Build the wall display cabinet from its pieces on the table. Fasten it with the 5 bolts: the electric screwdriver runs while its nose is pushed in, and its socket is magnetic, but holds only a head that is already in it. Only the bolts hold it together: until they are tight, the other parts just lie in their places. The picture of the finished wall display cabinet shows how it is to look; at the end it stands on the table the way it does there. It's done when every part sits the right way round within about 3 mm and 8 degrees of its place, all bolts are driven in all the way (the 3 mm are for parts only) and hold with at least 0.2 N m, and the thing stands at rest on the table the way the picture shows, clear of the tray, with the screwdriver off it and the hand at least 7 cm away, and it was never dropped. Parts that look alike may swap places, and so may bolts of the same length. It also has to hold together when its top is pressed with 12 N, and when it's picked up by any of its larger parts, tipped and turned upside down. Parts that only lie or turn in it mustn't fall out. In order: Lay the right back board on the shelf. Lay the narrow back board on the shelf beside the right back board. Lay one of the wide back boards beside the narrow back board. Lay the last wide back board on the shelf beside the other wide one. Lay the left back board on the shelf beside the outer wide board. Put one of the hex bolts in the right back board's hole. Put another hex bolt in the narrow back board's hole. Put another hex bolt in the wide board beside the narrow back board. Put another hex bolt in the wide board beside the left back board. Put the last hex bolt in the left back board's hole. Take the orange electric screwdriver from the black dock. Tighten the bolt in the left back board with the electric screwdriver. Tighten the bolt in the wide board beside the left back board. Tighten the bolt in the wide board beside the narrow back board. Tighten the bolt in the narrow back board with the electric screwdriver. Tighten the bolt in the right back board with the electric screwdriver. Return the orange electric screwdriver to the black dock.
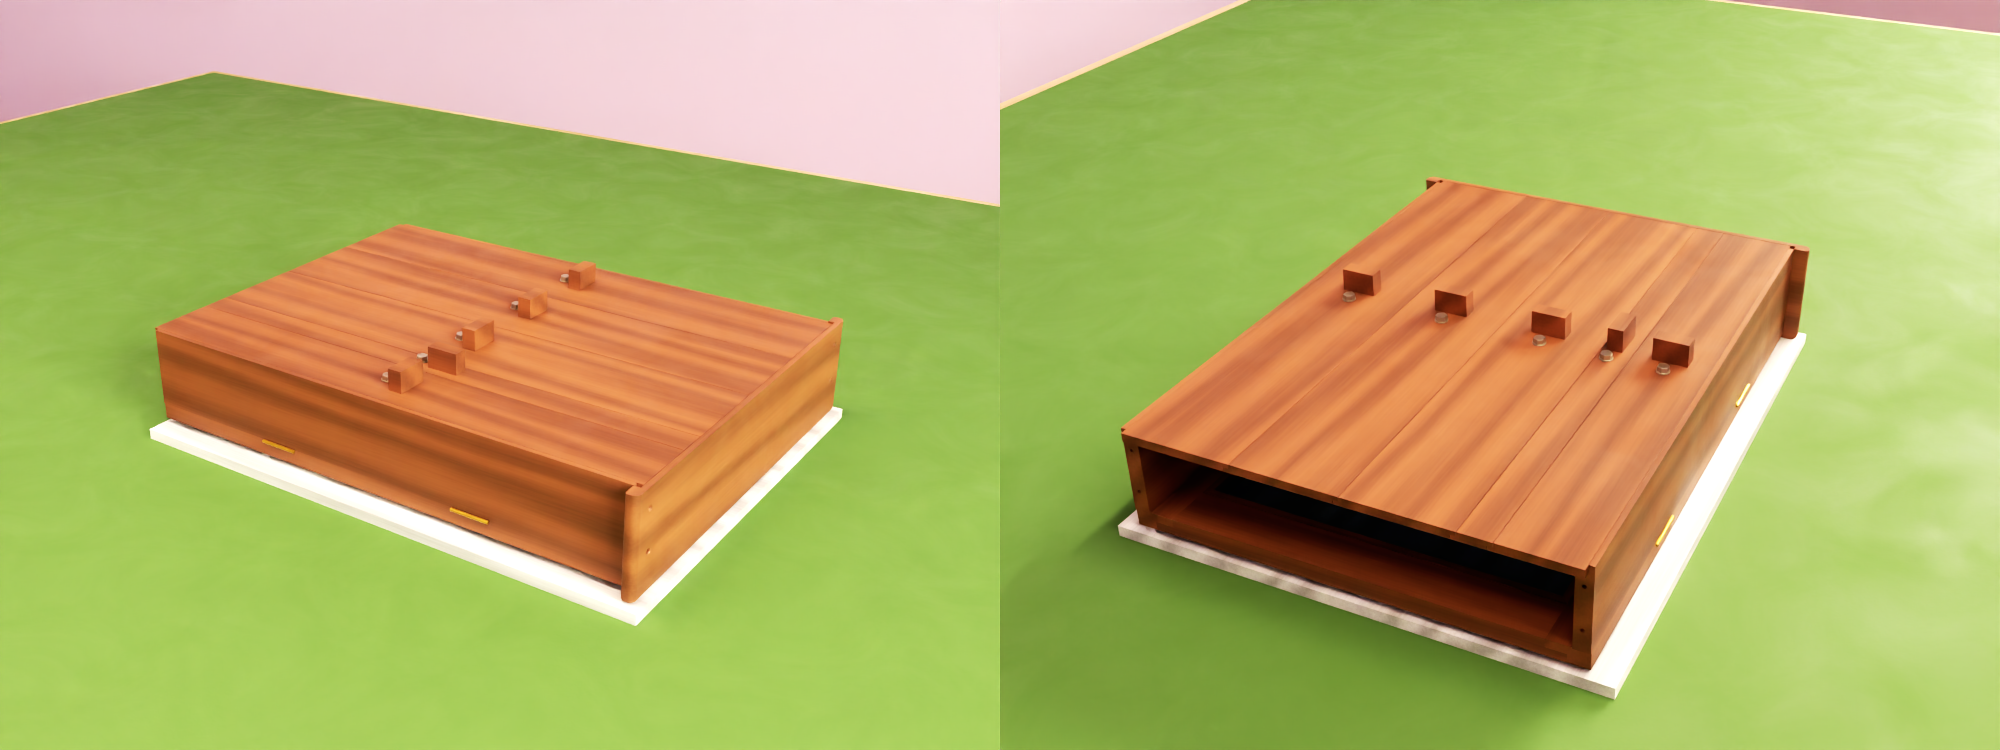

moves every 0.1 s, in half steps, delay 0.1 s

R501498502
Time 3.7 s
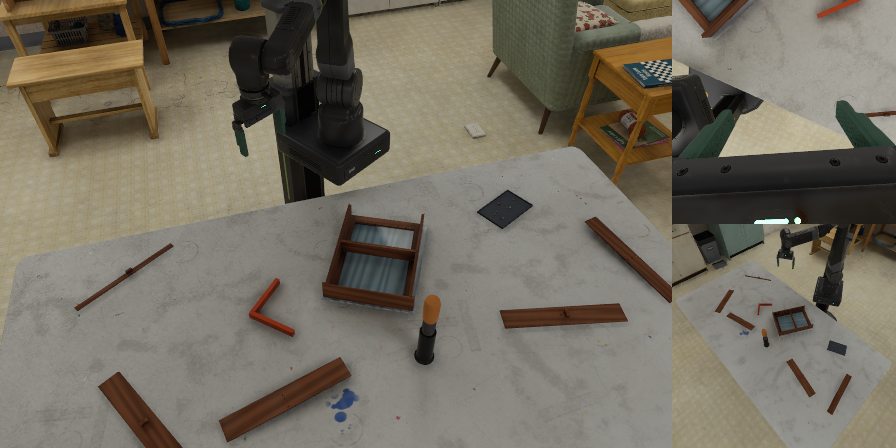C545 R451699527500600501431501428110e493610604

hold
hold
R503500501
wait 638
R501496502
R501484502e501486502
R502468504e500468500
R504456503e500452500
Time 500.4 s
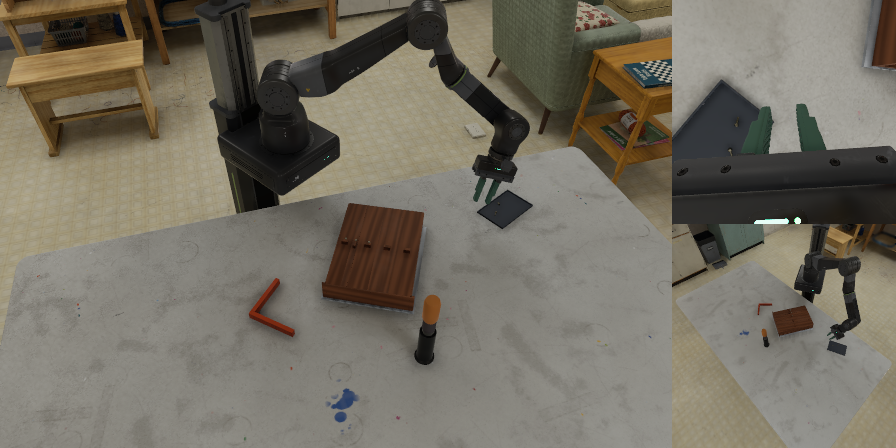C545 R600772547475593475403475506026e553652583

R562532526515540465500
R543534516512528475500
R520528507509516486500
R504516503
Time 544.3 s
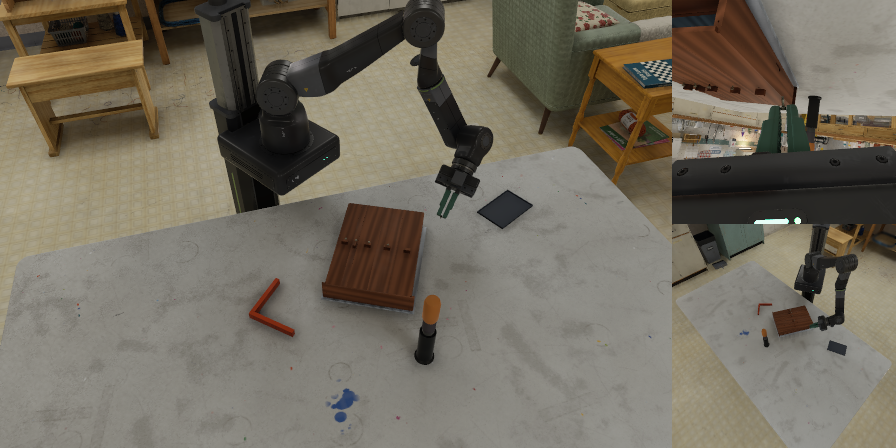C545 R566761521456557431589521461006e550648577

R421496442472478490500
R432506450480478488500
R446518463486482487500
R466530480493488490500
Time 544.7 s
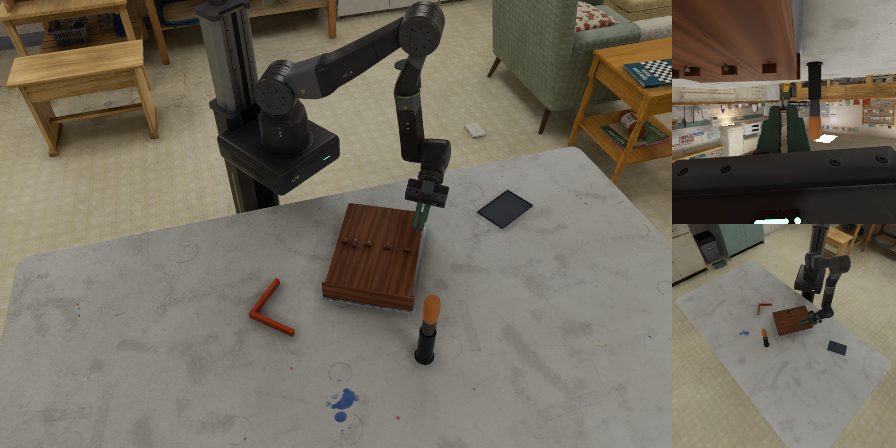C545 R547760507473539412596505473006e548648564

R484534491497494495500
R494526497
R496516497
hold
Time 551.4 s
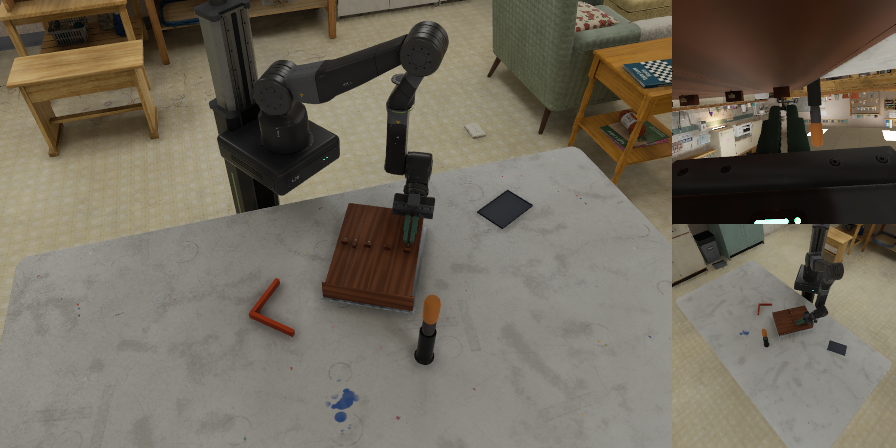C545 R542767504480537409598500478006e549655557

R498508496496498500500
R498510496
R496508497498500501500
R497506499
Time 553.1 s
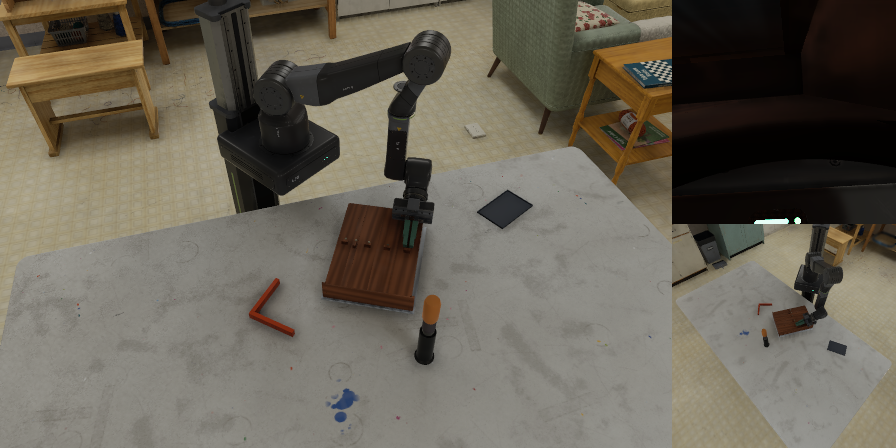C545 R542771503480534408598500479006e551661556

R500502500500500500507
hold
R497498499
hold
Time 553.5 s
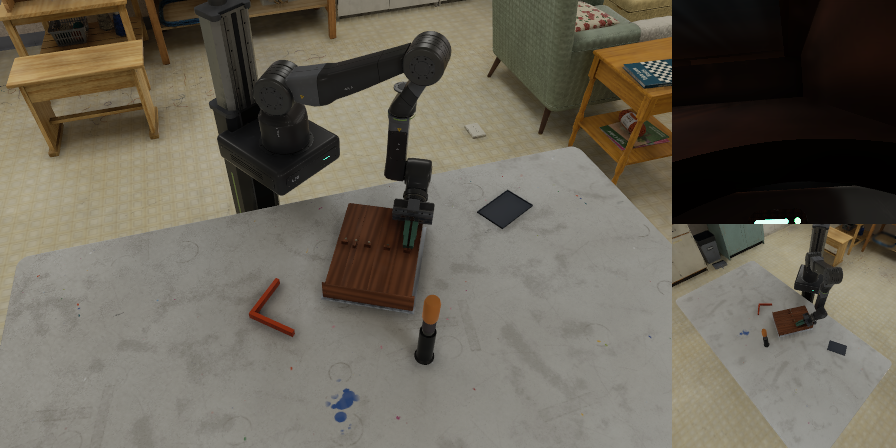C545 R542771503480534408598500479006e551661556

hold
hold
hold
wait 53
R499492503
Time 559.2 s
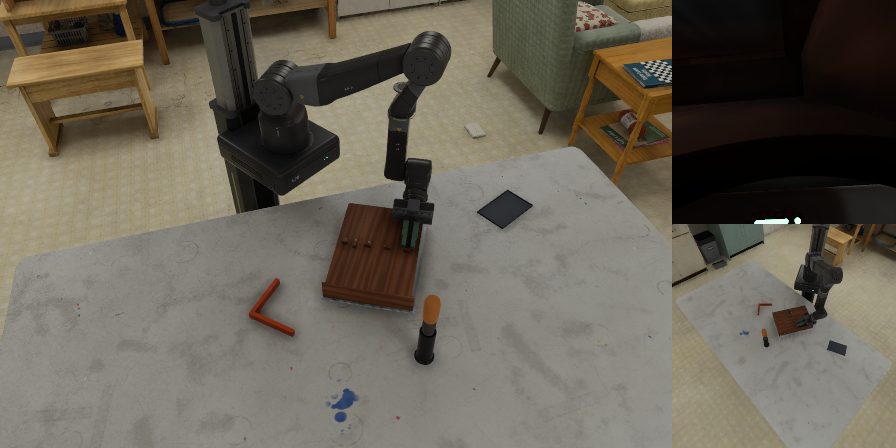C545 R542771503480534408598500479013e551661556

R499482503
R499466503499502498500
R498450501498506496507
R496440488494518489500
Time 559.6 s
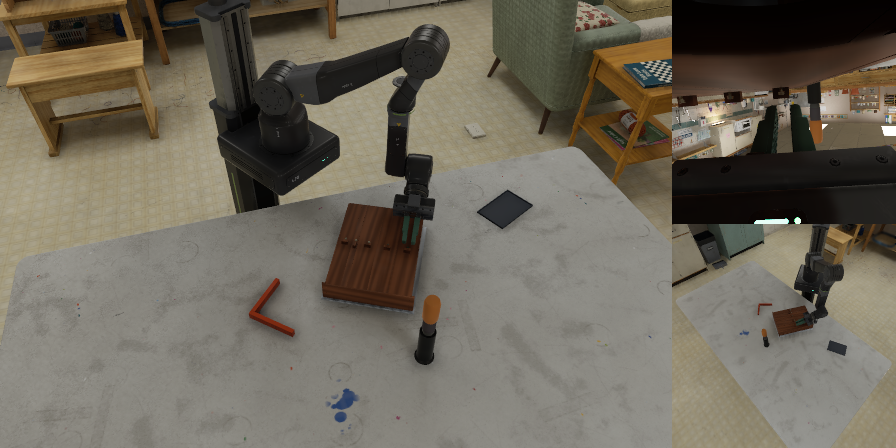C545 R543766503479534408597499478013e550657557

R494436472492530481517
R491438450489546472500
R491440437486558466518
R493446431487564464500
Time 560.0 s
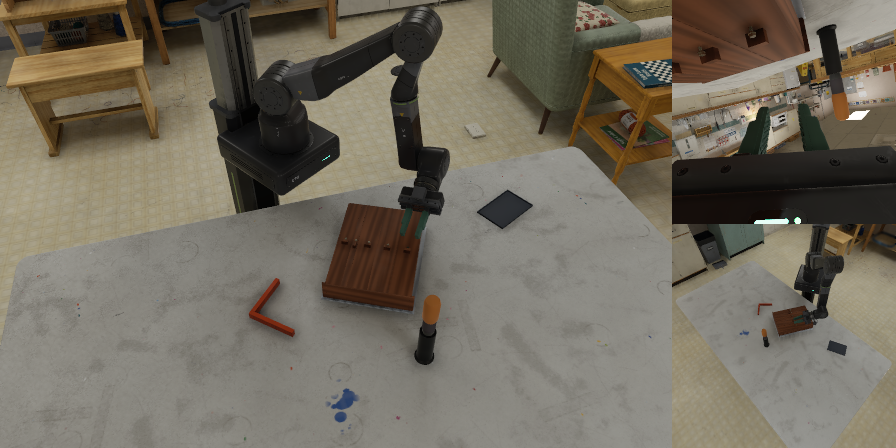C545 R541753495460533414586482453039e545647557

R492452434488564461510
R492456434490562460500
R492458434493560461511
R496460434496560459500
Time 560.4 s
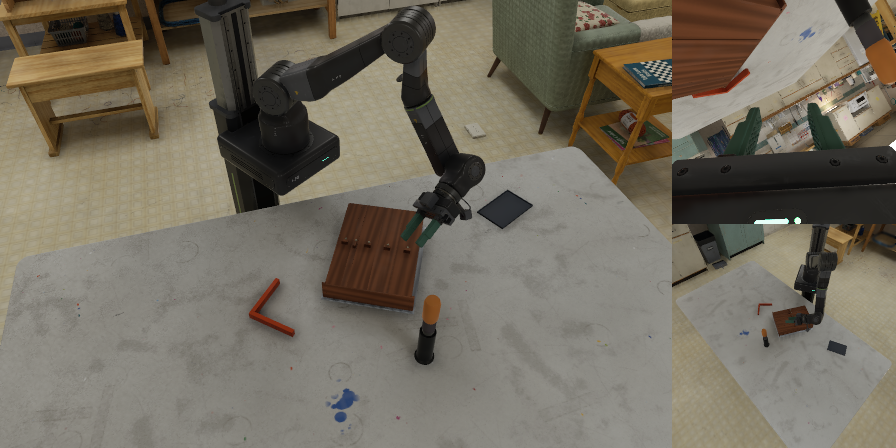C545 R540743481435543438546457422059e538642549

R499462435497560456509
R501464434498558454500
R501468431499556453505
R503470430501554452500
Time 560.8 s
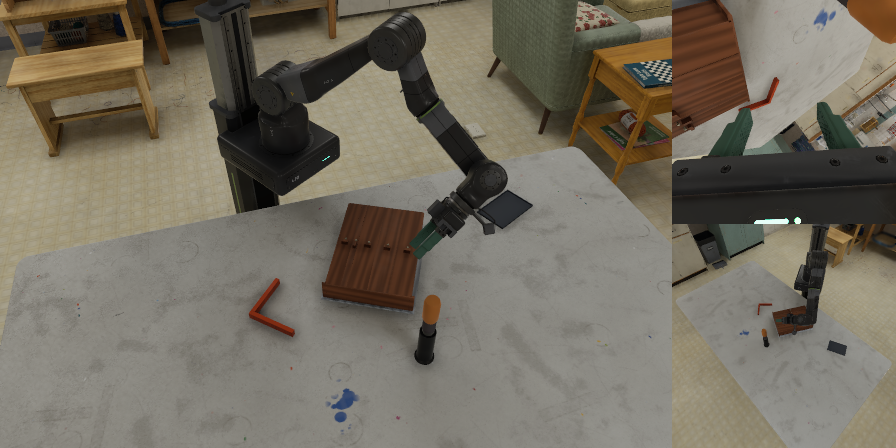C545 R540736468431563464498449414069e531641539

R507472428502552449500
R509474425502548444500
R511474419503546442500
R514478420502542440500
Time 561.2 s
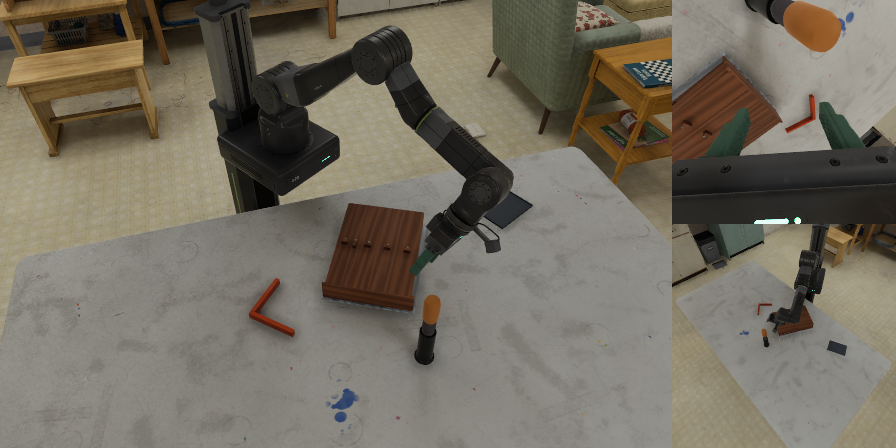C545 R543729449456589492442465427074e522642527

R516482423501538443500
R513492436501530452500
R508502452501520463500
R505506475499510478500
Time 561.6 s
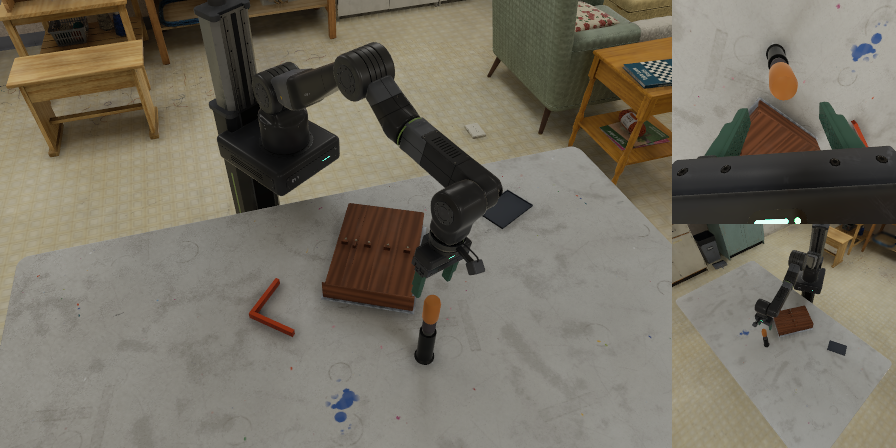C545 R545726435489599501418491444074e512645516

R502506492
R501504502498500496500
R499502503
hold
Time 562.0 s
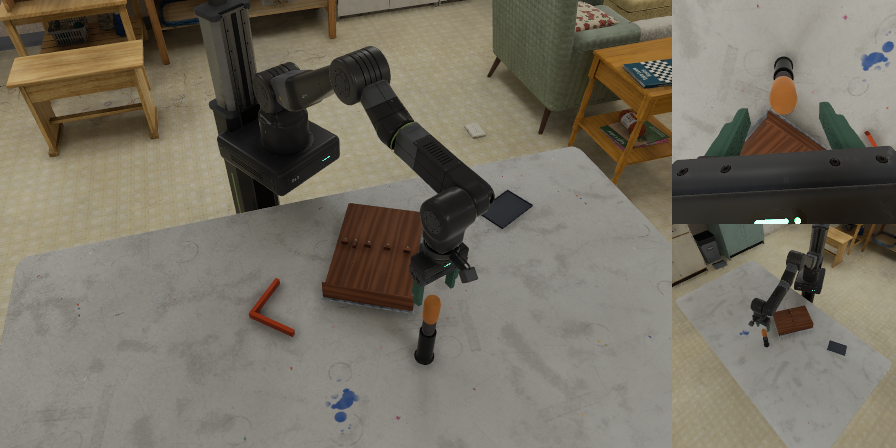C545 R546728431500600501415500448074e510646513

hold
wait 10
R501506502
R501516502
R501532502
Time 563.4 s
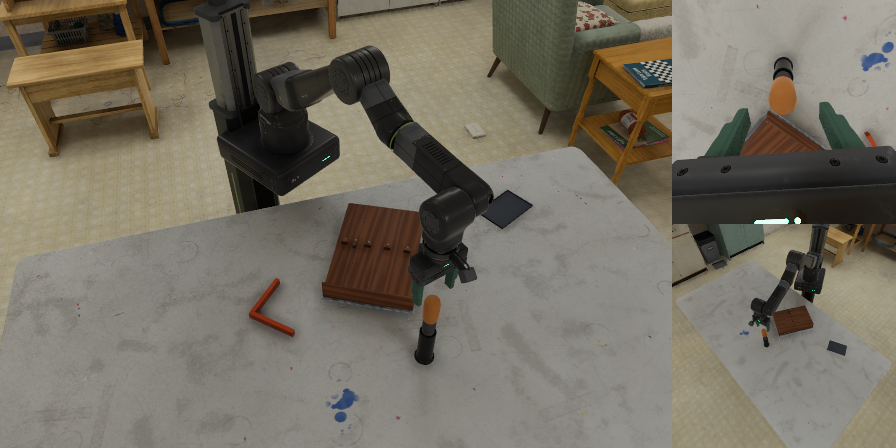C545 R546729431500600500415500448074e510646513

R501544502
R501556502
R502560504
R500558504
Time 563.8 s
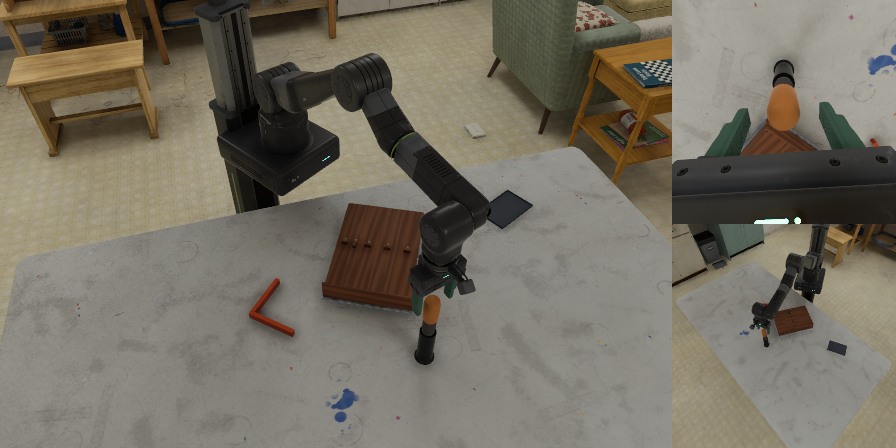C545 R547736431500600500415500448074e511650511

R499552503
R499538503
R499524503
R499510503
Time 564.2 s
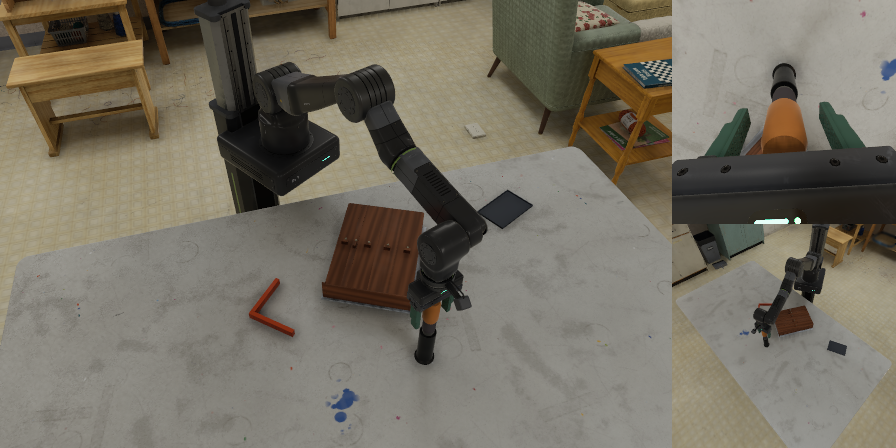C545 R547750431500600501415500448074e512655510

hold
hold
R501498502500500500460
R501498502500500500460
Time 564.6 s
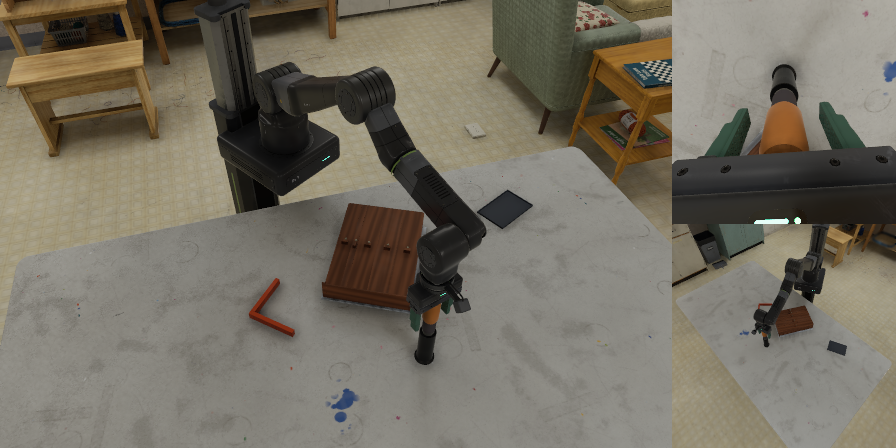C545 R547751431500600500415500448074e512656509

R499498503500500500460
hold
hold
R499498503500500500460
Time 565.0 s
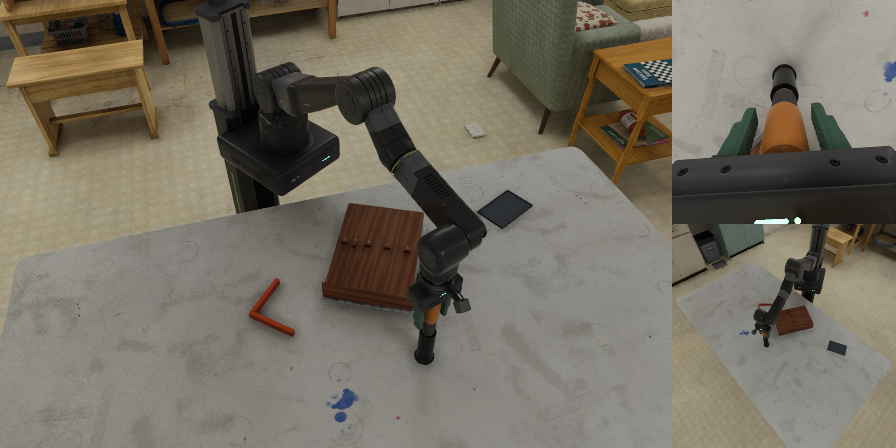C545 R547751431500600501415500448047e513656509

R501498502500500500463
hold
hold
hold
hold
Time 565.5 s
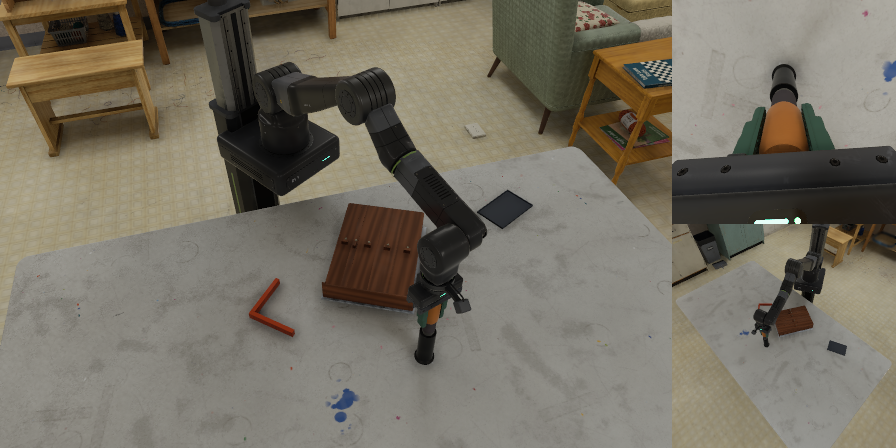C545 R547751431500600501415500448037e513656509

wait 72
R499488503
R499474503
R498446501
R498424501
